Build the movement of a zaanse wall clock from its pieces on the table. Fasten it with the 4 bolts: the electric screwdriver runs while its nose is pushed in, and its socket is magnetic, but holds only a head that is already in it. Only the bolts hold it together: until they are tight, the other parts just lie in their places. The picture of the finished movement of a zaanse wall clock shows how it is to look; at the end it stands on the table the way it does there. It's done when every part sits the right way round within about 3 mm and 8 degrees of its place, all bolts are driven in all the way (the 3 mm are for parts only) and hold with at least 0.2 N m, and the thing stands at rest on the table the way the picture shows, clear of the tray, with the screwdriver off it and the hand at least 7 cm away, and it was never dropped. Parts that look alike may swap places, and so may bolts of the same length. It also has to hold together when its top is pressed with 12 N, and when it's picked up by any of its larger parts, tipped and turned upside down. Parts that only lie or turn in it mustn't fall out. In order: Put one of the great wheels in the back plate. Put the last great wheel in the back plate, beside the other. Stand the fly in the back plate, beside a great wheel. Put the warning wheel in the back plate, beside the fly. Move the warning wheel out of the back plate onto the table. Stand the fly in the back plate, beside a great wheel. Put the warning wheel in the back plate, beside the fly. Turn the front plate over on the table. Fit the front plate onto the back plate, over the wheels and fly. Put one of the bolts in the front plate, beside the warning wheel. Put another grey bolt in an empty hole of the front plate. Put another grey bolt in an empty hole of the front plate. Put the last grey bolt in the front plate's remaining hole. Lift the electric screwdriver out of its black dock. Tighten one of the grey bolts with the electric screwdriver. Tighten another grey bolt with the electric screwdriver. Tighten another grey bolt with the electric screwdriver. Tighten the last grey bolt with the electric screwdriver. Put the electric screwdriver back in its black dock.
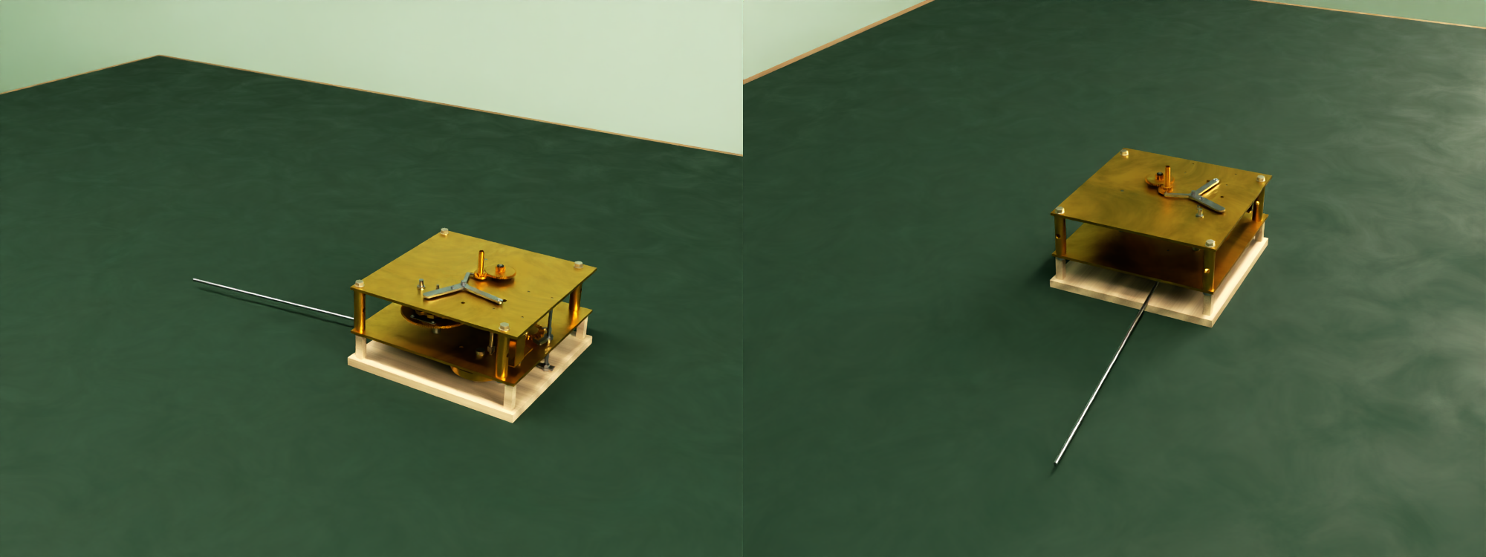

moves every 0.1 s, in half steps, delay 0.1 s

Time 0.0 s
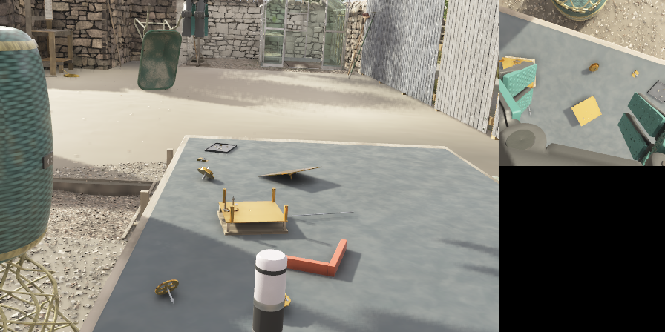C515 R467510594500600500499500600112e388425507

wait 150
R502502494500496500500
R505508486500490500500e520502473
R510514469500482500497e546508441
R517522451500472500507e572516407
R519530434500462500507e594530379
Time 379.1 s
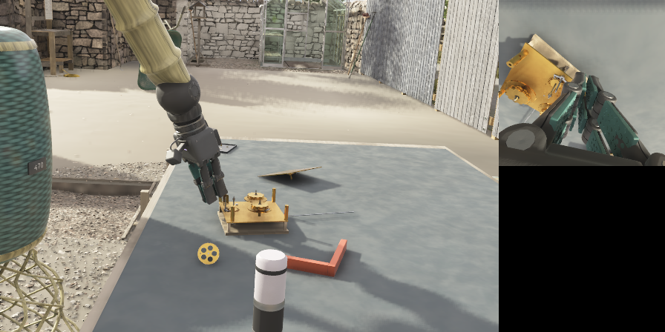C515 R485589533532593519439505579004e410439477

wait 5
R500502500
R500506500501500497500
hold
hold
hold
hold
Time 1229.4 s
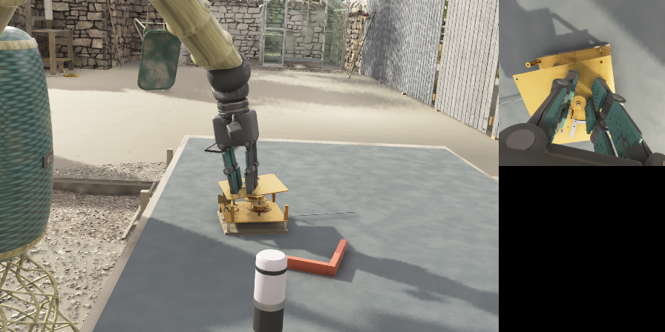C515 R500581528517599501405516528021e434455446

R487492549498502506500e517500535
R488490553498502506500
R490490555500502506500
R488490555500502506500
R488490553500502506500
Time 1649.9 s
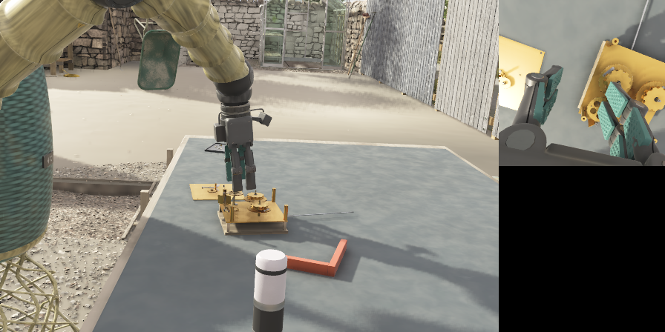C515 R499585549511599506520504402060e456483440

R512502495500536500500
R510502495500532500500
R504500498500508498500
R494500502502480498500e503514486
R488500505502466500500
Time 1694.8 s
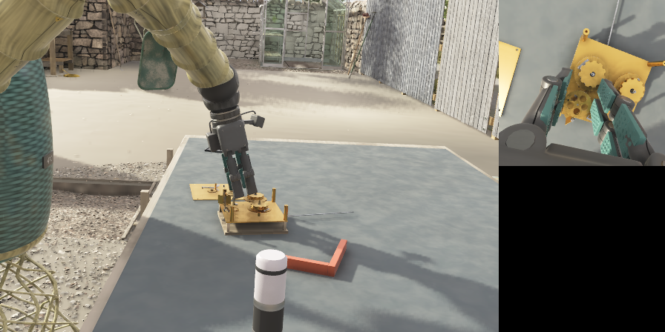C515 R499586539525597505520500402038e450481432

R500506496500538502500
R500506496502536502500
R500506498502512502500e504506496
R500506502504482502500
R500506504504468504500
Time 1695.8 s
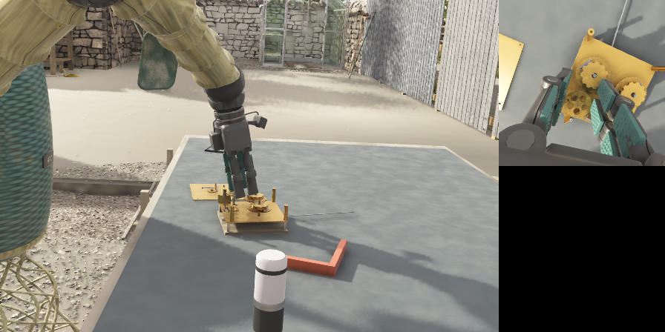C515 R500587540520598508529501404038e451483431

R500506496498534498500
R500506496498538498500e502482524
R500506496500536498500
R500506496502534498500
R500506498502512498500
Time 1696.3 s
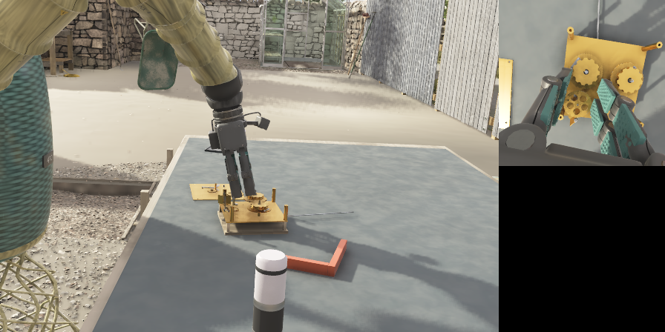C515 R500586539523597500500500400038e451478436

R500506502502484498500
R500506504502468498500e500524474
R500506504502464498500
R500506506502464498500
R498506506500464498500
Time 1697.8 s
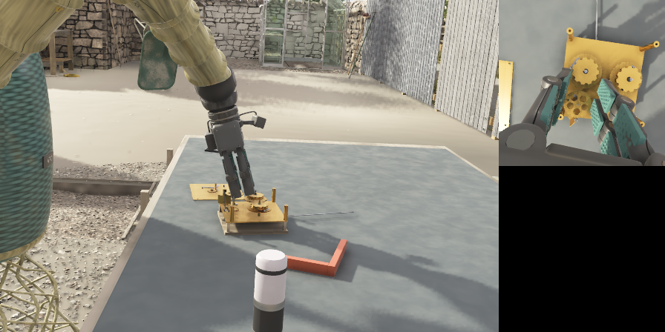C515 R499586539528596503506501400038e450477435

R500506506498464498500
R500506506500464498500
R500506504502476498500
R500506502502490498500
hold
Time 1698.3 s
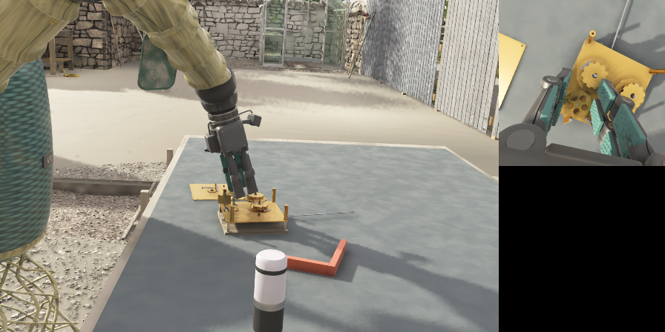C515 R499586540527596511533501405038e449481430

hold
hold
hold
hold
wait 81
R500504500502500496500
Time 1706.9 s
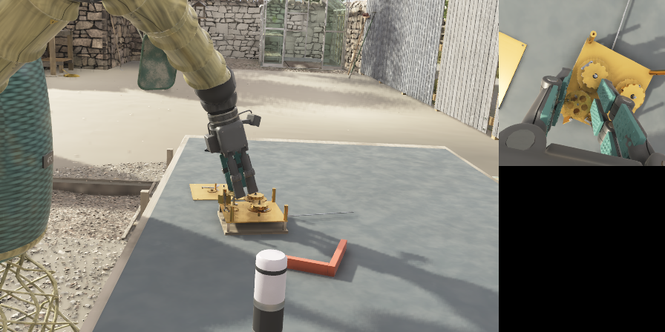C515 R499586540527596511533501406038e449481430

R496502498502502494500
R496502498502502494500
hold
hold
hold
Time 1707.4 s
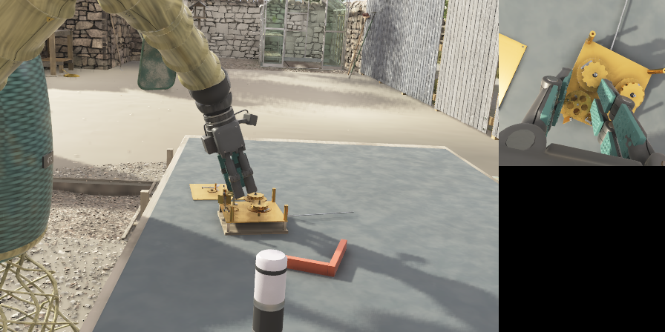C515 R499586540531594512533501405038e448481429

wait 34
R500504500502500498500
hold
hold
hold
hold
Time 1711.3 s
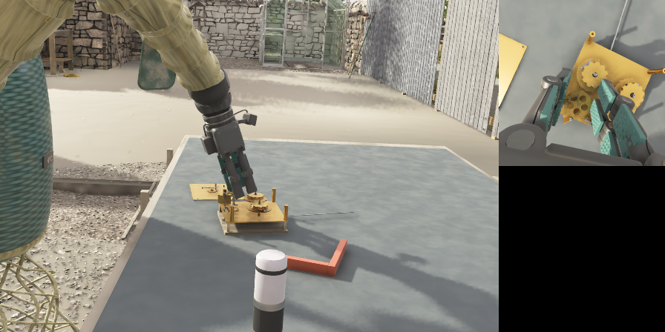C515 R499586539532594512533501405038e448481429

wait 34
R500504498504502498500
hold
hold
hold
hold
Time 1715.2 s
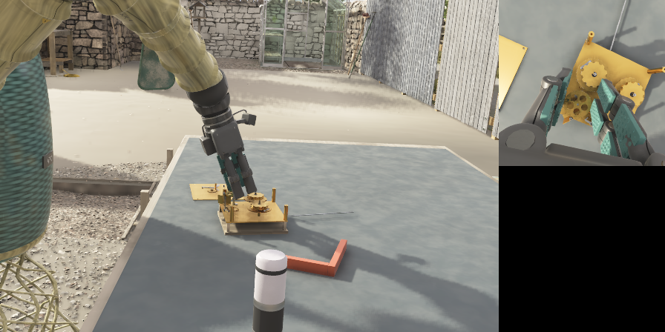C515 R499586539533593514532503405038e447481427

hold
hold
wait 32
R502506500498500502500
R502506502496498504500
hold
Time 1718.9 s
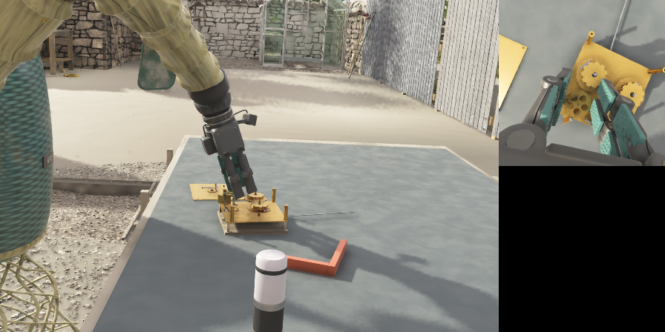C515 R499586539532594513532502405038e447481428

R502504500
hold
hold
hold
hold
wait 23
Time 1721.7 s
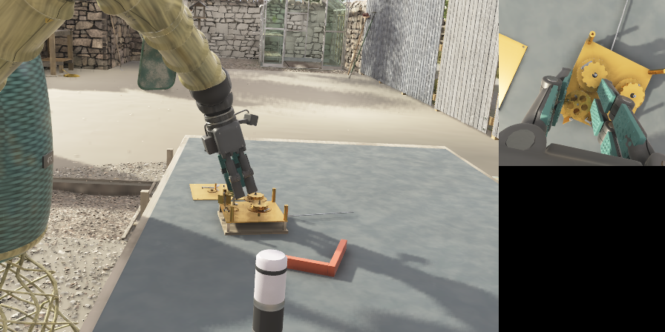C515 R499586539531594513533502406038e448481428

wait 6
R500504500500500500515
R500504500500500500507
hold
R500500500
hold
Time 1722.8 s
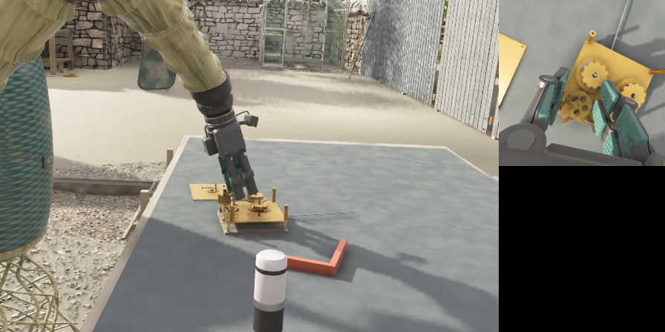C515 R499587539531594513533502406045e448481428

hold
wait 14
R500498500
R500496500
R500492500e500502498
R500488500500502500505
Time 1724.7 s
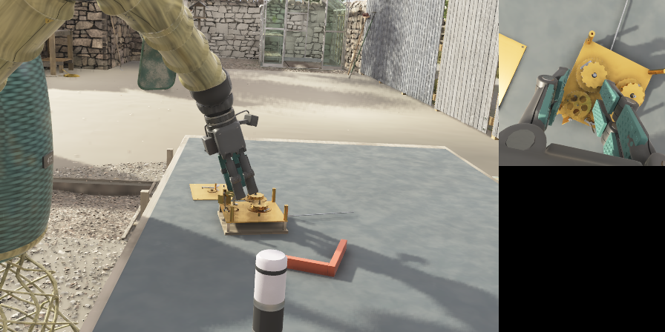C515 R499586539531594513533502406045e448481428

R498484500
R496478500498500500508
R488480495498498502500
R479486489498500506509
R469496482495500510500e489502487
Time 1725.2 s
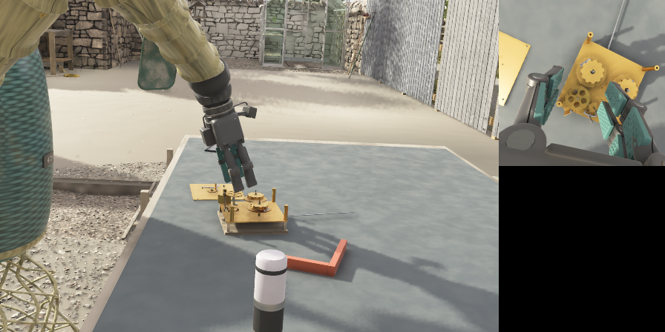C515 R496581538529595512532502405070e445479426

R456506479493500513506
R454510479493500513500
R458510479495500512500
R465510484495500510503
R477508490497502508500e502506494
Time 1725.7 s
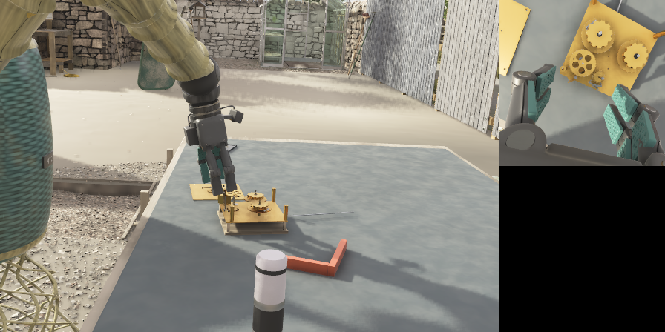C515 R486583533519598507532500405080e442479423

R488504495
hold
hold
hold
hold
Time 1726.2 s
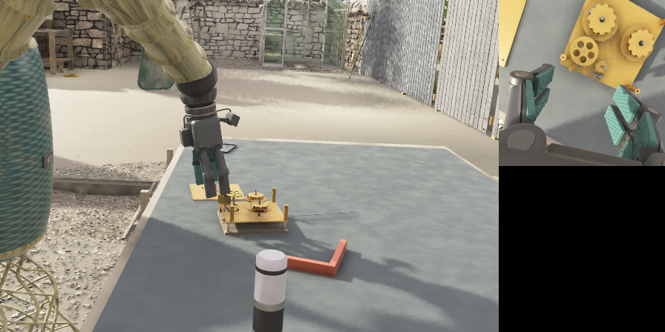C515 R484584531517598506531500405080e442480422

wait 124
R500500500500500500503
R500500504
R503500508498500500495
R507500516
R512498523500500502488
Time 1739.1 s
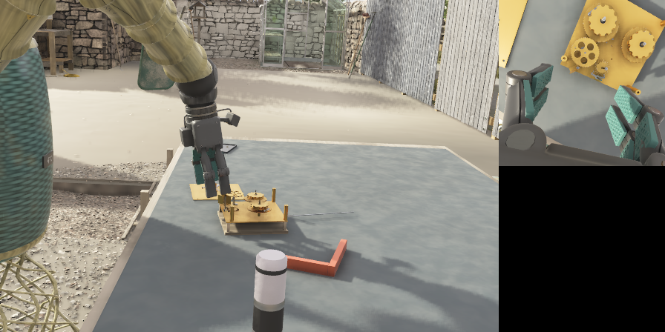C515 R484584532517598505531500405083e443480423

R514498527500500504500
R514500531498500504495
R517500535
R517498537500500502497e524502532
R516498533500500502500
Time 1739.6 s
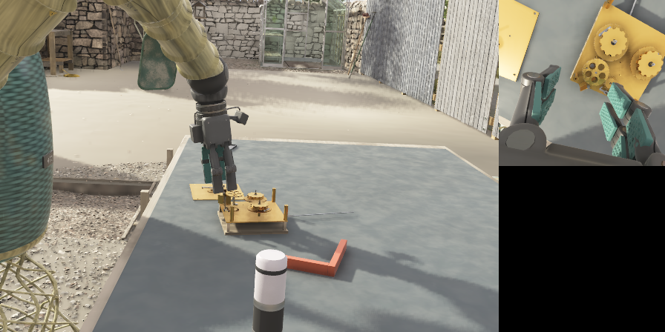C515 R488584540514599504531500405065e448478432

R514500529498500502500
R512502525
R507504518500500502500
R505506510
R502506504500500500503
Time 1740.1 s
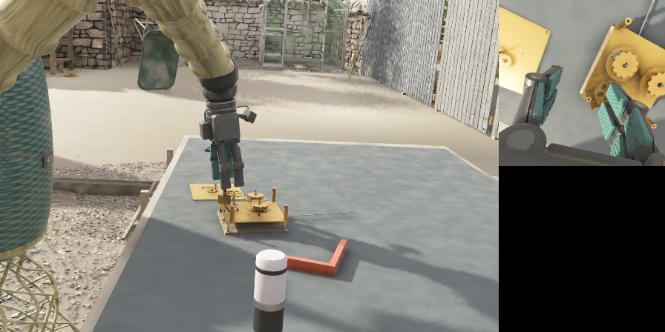C515 R491584547512599503531499405062e453479440

hold
R500500500500500500495
hold
hold
hold
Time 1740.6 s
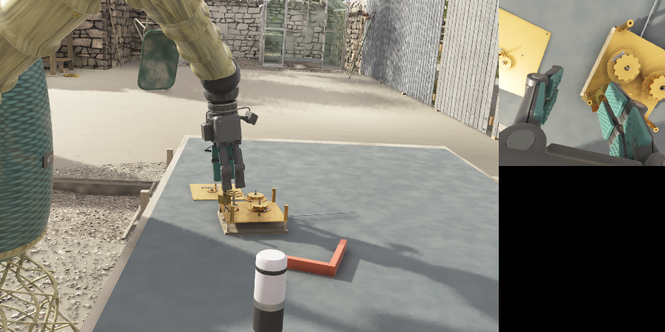C515 R492585548511599503531500405060e454479440

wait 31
R500502500
hold
hold
hold
hold
hold
hold
hold
hold
hold
hold
hold
hold
hold
R500502500
hold
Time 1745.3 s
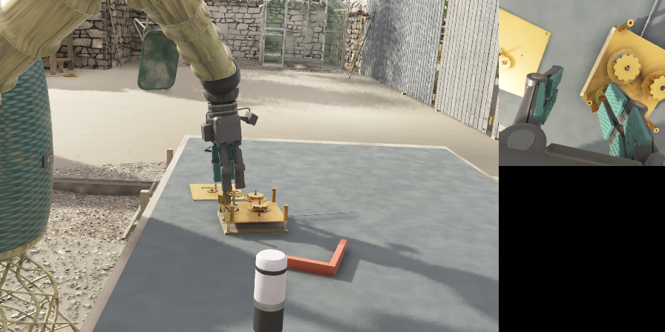C515 R492585548511599503531500405060e454479440

hold
hold
hold
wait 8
R500500502502502500500
R500500502502506500500
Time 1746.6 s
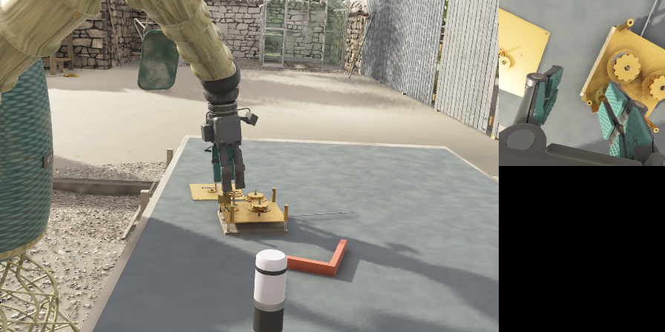C515 R492585548511599503531500405060e454479441

R502502500500506500500
R502502500500506500500
R502502502500506500500
R500502502500506500500e502504500
hold
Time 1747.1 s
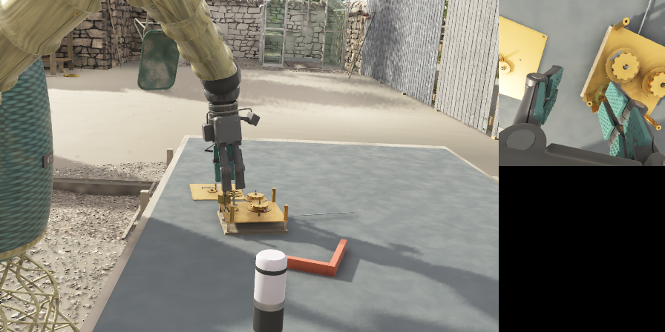C515 R492585548512599503526500403060e454478442

hold
hold
hold
hold
hold
hold
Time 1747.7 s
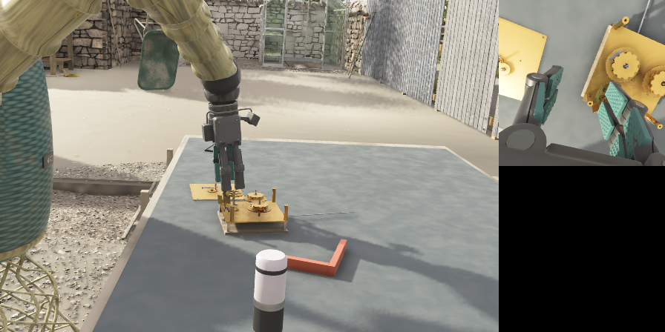C515 R492586548512599502524500403060e454479441

hold
hold
hold
hold
hold
hold
hold
hold
R500502500500498500500
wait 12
R500498500
R500494500
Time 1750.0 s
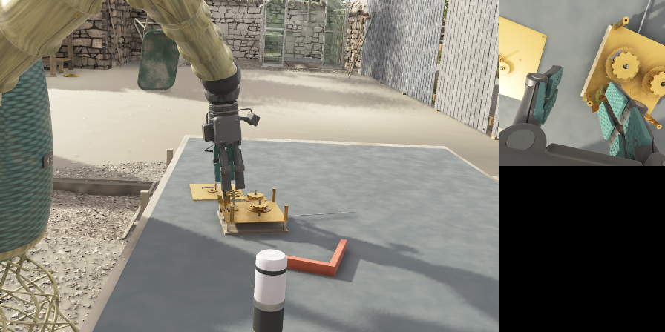C515 R492586548511599502525499403060e454479441

R500492500
hold
hold
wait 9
R498500500498500500504
R498498498
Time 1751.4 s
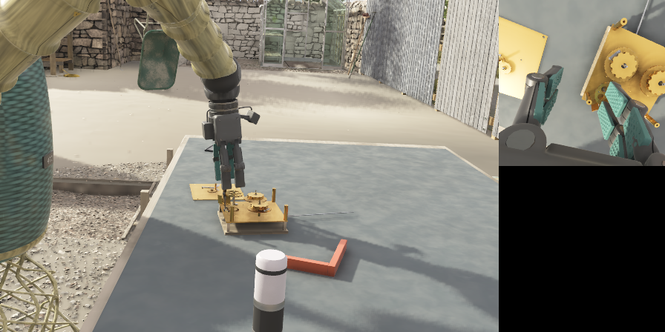C515 R492584548511599503525500403060e454479441

R495496490500498498505
R488496479502496498500
R482496467502496496507
R477496458502496496500
R473498454502496496505e468508444
